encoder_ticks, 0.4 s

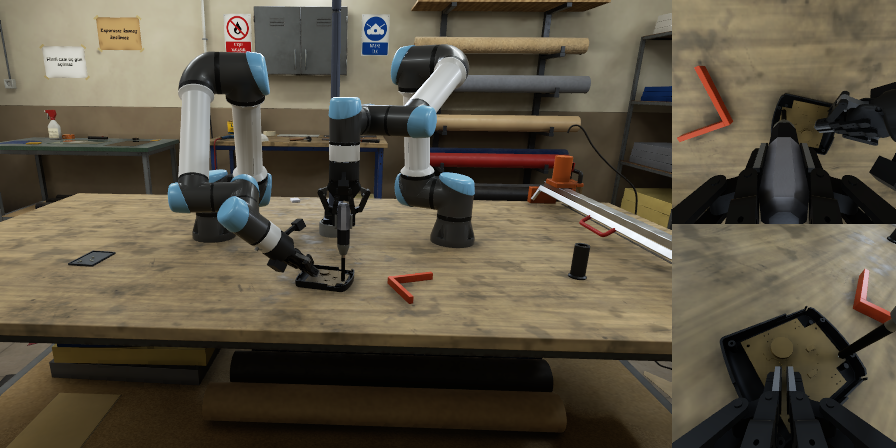R joints 11 26 116 119 47 42, 447 -43 798, -41 62 -67, 69 69 21, 4. L joints 28 11 102 112 90 28, 473 47 950, 0 0 -100, 0 -100 0, 31. Camera 1589 66 1260, -96 -3 -28, -4 100 1
2172,2342,3369,3400,2587,2520,4,2369,2170,3207,3327,3072,2369,31

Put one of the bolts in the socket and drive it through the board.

2174,2347,3372,3412,2588,2523,7,2368,2173,3215,3339,3070,2368,22
